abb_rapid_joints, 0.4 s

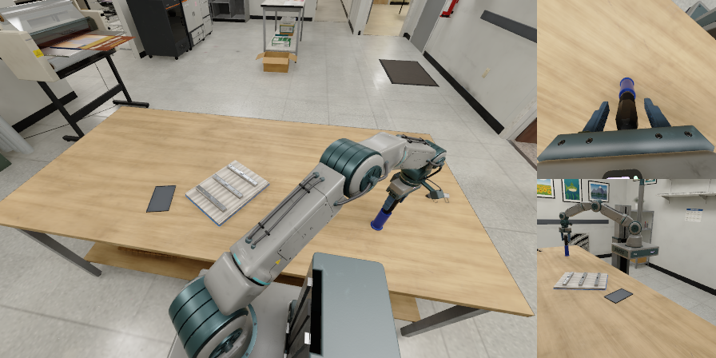R joints 130 59 -13 56 12 66 -90, -424 -471 160, 0 0 -100, 79 61 0, 62. Torso joints 534. Base. Head -80 47. Camera -63 71 785, 12 -67 -73, -98 -17 0
MoveAbsJ [130.0,58.6,-13.2,56.3,12.2,66.0,-89.6], vmax, fine, tool0;
g_MoveTo 62.4;
Set_torso [533.7];
Set_base [0.0,0.0,0.0];
Set_head [-80.0,46.8];

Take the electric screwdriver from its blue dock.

MoveAbsJ [130.1,60.3,-12.9,56.8,12.4,63.8,-89.9], vmax, fine, tool0;
Set_base [-0.1,-0.2,0.0];
